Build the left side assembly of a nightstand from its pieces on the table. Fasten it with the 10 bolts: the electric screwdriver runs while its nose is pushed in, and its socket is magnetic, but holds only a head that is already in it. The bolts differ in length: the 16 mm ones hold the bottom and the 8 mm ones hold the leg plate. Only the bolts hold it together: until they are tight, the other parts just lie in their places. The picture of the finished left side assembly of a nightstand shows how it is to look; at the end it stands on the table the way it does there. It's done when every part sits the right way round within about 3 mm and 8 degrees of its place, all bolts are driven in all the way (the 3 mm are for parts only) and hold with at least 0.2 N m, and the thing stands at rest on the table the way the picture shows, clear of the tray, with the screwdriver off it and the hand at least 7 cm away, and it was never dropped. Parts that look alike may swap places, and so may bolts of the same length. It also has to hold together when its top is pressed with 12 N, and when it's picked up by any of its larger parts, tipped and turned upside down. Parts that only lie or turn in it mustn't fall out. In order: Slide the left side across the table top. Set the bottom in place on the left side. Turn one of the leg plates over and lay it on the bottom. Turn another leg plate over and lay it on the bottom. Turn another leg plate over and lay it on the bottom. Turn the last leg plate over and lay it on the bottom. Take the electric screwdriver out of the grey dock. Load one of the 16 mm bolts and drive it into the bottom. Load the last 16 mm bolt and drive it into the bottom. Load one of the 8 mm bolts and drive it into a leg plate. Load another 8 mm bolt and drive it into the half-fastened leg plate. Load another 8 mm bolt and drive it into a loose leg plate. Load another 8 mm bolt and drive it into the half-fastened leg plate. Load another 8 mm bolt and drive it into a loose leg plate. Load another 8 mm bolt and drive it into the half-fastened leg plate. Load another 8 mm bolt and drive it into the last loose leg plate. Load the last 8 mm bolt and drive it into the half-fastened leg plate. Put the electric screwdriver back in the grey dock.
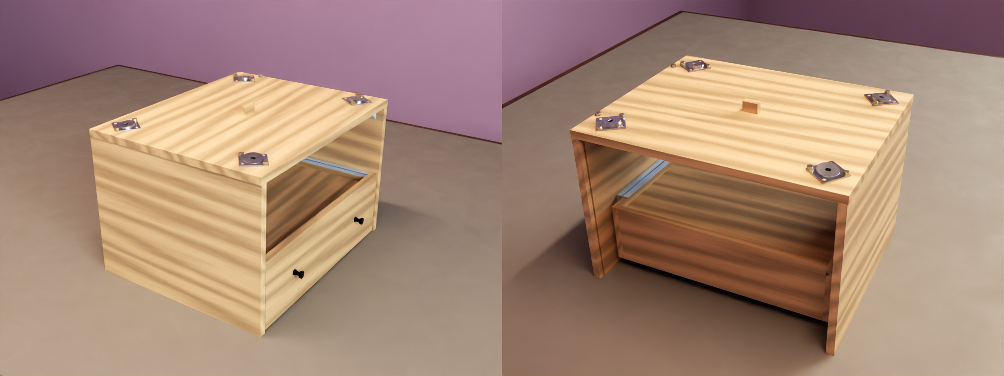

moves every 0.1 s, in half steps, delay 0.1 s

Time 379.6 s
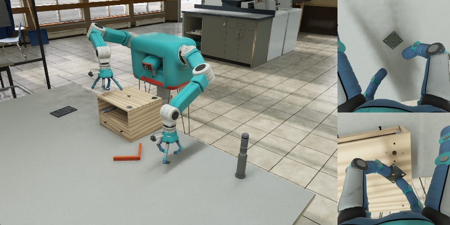C525 R409646648500600499516501599016t500485611i586500616m500515611r413500616e386577715 L500691548500600501404500526039t500526611i596500608m500474612r404500608e543609599

hold
hold
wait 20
R500500500
R497504500
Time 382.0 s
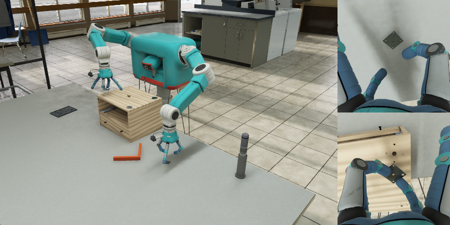C525 R409647648500600499514500599016t500485611i586500616m500515611r413500616e386577715 L500691548500600501404500526039t500526611i596500608m500474612r404500608e543609599

R492508496
R490512493
R487516492
R486516491498498501500
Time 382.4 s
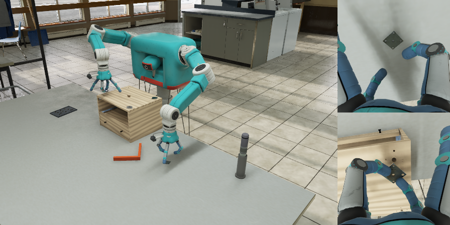C525 R407649647500600500514500599016t500485611i586500616m500515611r413500616e386579715 L500691548500600501404500526039t500526611i596500608m500474612r404500608e543609599

R488514491
R494514495
R497510500
R500506500
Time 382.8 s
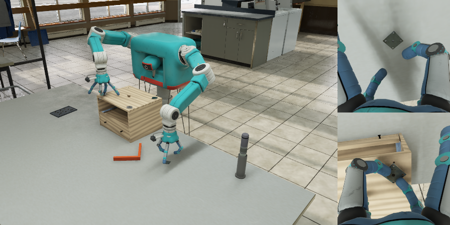C525 R405653645500600499513501599016t500485611i586500616m500515611r413500616e386583714 L500691548500600501404500526039t500526611i596500608m500474612r404500608e543609599

R501502502
R501502502
hold
hold
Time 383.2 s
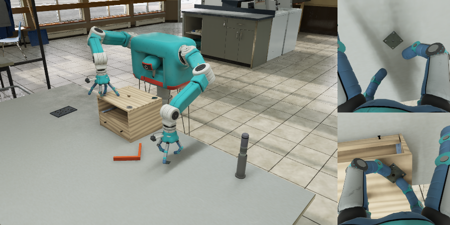C525 R405655645500600499513501599016t500485611i586500616m500515611r413500616e386583713 L500691548500600501404500526039t500526611i596500608m500474612r404500608e543609599

hold
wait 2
R501498502501500502500
hold
hold
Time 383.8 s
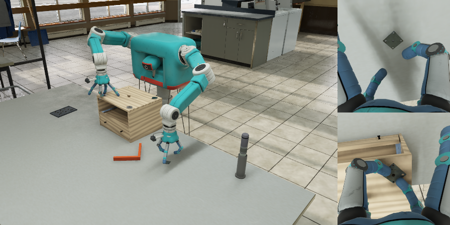C525 R404655645500600499513501599016t500485611i586500616m500515611r413500615e386584713 L500691548500600501404500526039t500526611i596500608m500474612r404500608e543609599

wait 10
R501500502
R501502502
hold
R501502502t500501500m500499500r501500500
Rt500499500m500501500r501500500
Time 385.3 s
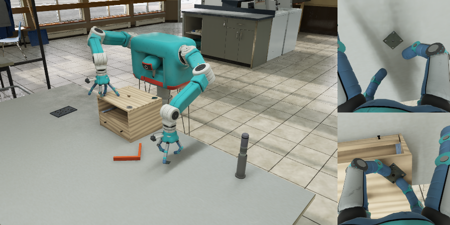C525 R404655645500600499513501599016t500485611i586500616m500515611r412500615e386584713 L500691548500600501404500526039t500526611i596500608m500474612r404500608e543609599

Rt500497500m500502500
Rt500496500m500504500r501500501
Rr501500501
Rt500498500
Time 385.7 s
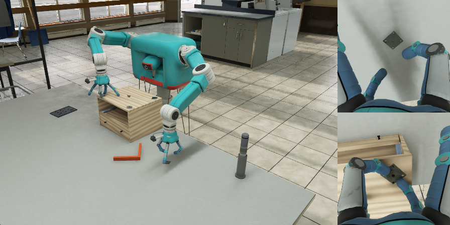C525 R404655645500600499513501599021t500482611i586500616m500517611r411500614e386584713 L500691548500600501404500526039t500526611i596500608m500474612r404500608e543609599

hold
Rt500497500i501500499m500503500
Ri505500496r497500498
Ri507500495r495500496
Ri507500495r494500495
Rt500497500i505500496m500504500r494500495
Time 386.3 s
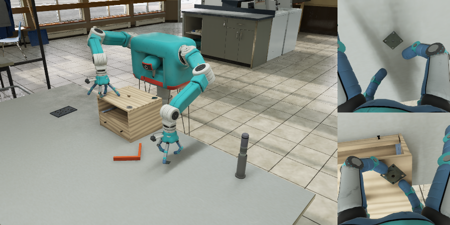C525 R404655645500600499513500599029t500478611i592500612m500521611r408500611e386584713 L500691548500600501404500526039t500526611i596500608m500474612r404500608e543609599

Ri503500497m500504501r496500497
Rr498500499
hold
R501496502t500498500m500503500r501500501
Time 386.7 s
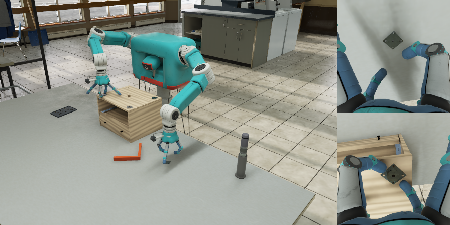C525 R405655645500600500513500599034t500476611i595500609m500523611r403500607e386584713 L500691548500600501404500526039t500526611i596500608m500474612r404500608e543609599

Rm500504500
R501494502m500503500
Rm500501500
hold
R501496502
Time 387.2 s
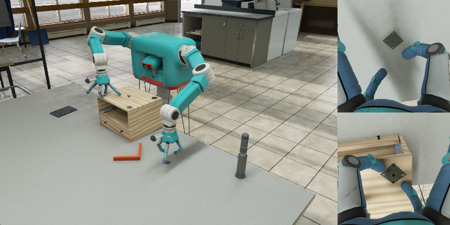C525 R405655645500600500513501599039t500474611i596500608m500527611r403500608e386584713 L500691548500600501404500526039t500526611i596500608m500474612r404500608e543609599

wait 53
L500500500
L498506497498502501500
L491516494498504501500
L486530491500506500500
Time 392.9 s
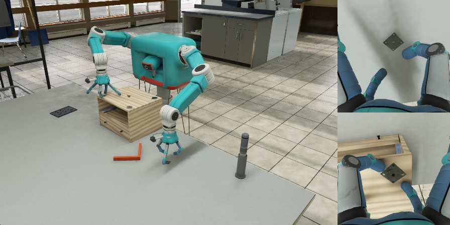C525 R405655645500600500513501599039t500474611i596500608m500527611r403500608e386584713 L500692547500600500404500527039t500526611i596500608m500474612r404500608e543610599

L486536491
L488532494500504500500
L493524498
L500520500
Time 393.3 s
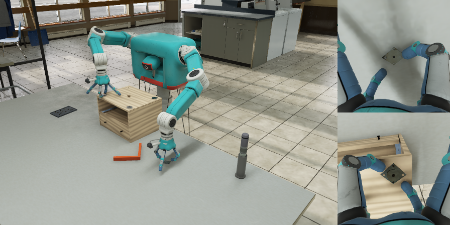C525 R404655645500600500513501599039t500474611i596500608m500527611r403500608e386584713 L497700546500600501405500531039t500526611i596500608m500474612r404500608e536616599

L500516500
L500510500
L501506502
L501502502
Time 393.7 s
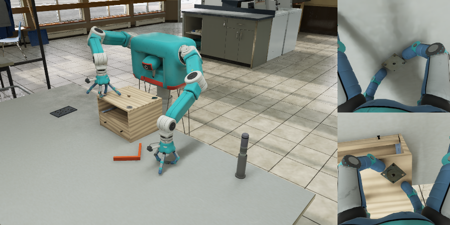C525 R404655645500600500513501599039t500474611i596500608m500527611r403500608e386584713 L497704545500600501405500531039t500526611i596500608m500474612r404500608e534619600

L501500502
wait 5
Lt500499500m500501500
Lt500495500m500505500
hold
Lt500496500m500505500
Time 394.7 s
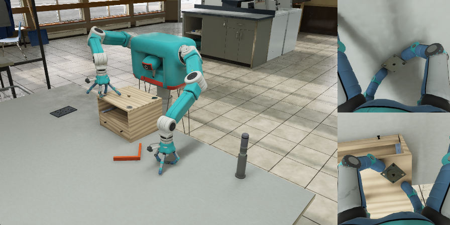C525 R405655645500600500513501599039t500474611i596500608m500527611r403500608e386584713 L497704546500600500405500531033t500523611i596500608m500476611r404500608e534620600

Lt500497500m500505500
Lt500497500m500505500
Lt500497500m500500501
Lt500500499i500500501m500502499
Lt500498498i498500502m500505497r503500502
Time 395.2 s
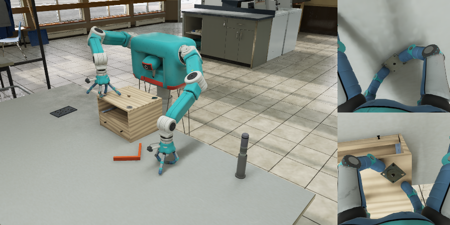C525 R405655645500600499513501599039t500474611i596500608m500527611r403500608e386584713 L497704546500600500405500531026t500520611i596500608m500480611r404500608e534620600

Li496500504r505500504
Lt500497499i495500504m500506498r505500504
Li495500504m500505498r505500504
Li495500504r505500504
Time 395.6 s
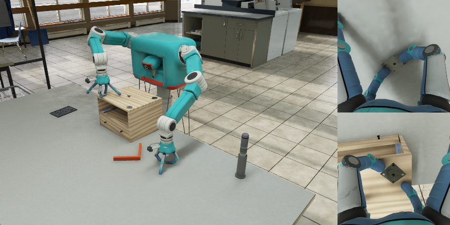C525 R405655645500600500513501599039t500474611i596500608m500527611r403500608e386584713 L497704546500600500405500531024t500520610i593500612m500482610r408500612e534620600

Li495500504r505500504
Li495500504r505500504
Lm500505498
Li496500503r504500503
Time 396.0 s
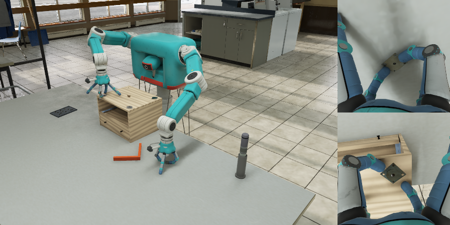C525 R405655645500600499513501599039t500474611i596500608m500527611r403500608e386584713 L497704546500600500405500531024t500519611i591500613m500482610r409500613e534619600

Lr503500502
Lt500497498
hold
L501498502r505500503
L501492502t500497499r505500504
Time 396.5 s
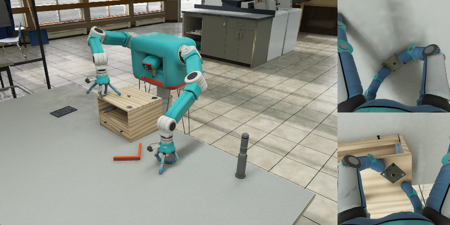C525 R405655645500600499513501599039t500474611i596500608m500527611r403500608e386584713 L497704546500600500405500531023t500519610i591500613m500482610r409500613e534619600

L501486502r506500504
L500484500
L500484500i498500501m500505498r501500501
L500488500i498500501r502500501
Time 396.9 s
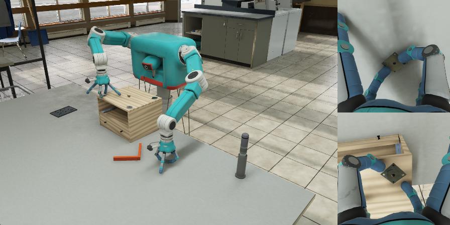C525 R405655645500600500513500599039t500474611i596500608m500527611r403500608e386584713 L497702546500600500405500531022t500518610i588500615m500483610r415500617e535618599

Lt500496498i497500502m500506497
L501496502i495500503r502500501
Li494500503m500506497r503500502
Lr504500502
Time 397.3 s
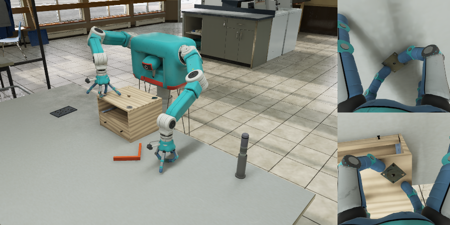C525 R405655645500600500513501599039t500474611i596500608m500527611r403500608e386584713 L496701546500600500405500531021t500518611i585500617m500484610r417500618e535617599

Li495500502
Li495500502
Lt500496498i496500502m500506497r503500501
Lr503500501
Lr503500501
hold
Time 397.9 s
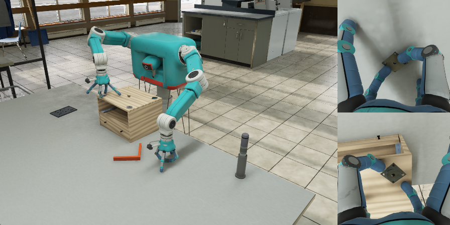C525 R404655645500600500513501599039t500474611i596500608m500527611r403500608e386584713 L497701546500600500405500531019t500517611i576500622m500485610r424500621e535617599

Lt500496498m500506497
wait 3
R501496502 L501494502
R501492502 L498484504i501500499m500505497r499500500
R501488502499498498500 L496472508t500497499i503500499m500505498r497500499
R501480504494492495500 L492454516501500502500i505500498m500504498r496500498
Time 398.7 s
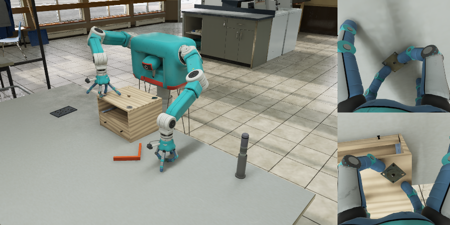C525 R404654645500600500513500599039t500474611i596500608m500527611r403500608e386583713 L496700546500600500405500531019t500517611i576500622m500485611r424500621e536617599

R500472510488484491500 L488438524504498505500i505500498r495500498
R498466517481472484500 L478428531509498508500i504500498r495500498e524452499
R497464520470460477500e438498564 L476428538513496510500i504500498r496500498
R497464522461452474500 L473432540515496514500i503500498r498500498
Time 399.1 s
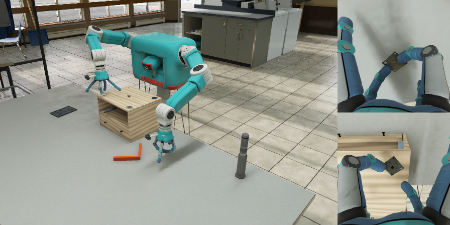C525 R405649646507599491501509600039t500474611i596500608m500527611r403500608e380582719 L493688550496600503405495530019t500517611i581500619m500485611r418500619e541608599

R498460524452448476500 L471434542516496518500i503500498r497500498
R498462527449448478500 L472442546518496517500m500504498r498500498
R498460524447452482500 L469444546518494517500r498500499
R500462523442454486500 L468450547519494516500i501500499
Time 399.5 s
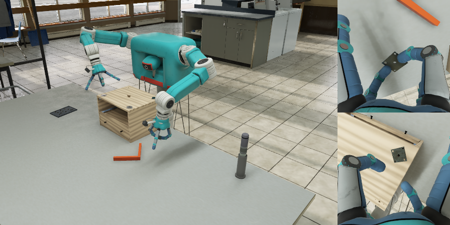C525 R404642650529591470473538588039t500474611i596500608m500527611r404500608e365586737 L488676558486598513405483526019t500517611i584500617m500485611r416500617e546601599

R503462520439456488500 L469450548519496516500i501500499
R504462519436460491500 L467450550519496518500
R506462518432464493500 L466450551519496518500
R509462516430468497500 L467452552519496516500i501500500
